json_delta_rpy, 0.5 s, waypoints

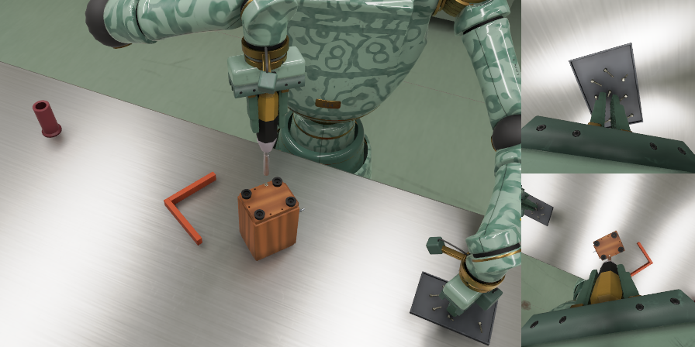R 464 -105 323, 12 5 -99, 39 -92 0, 33. L 599 278 20, 0 1 -100, -71 71 0, 10. Base. Camera 1066 -32 933, -62 -9 -78, -14 99 0

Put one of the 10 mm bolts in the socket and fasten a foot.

{"right": {"position": {"x": -0.2, "y": 0.0, "z": 1.0}, "grip": 0.00}, "left": {"position": {"x": -0.6, "y": -0.5, "z": -6.8}}, "base": {"forward": 0.0, "left": -0.2, "turn_left": 0.0}}
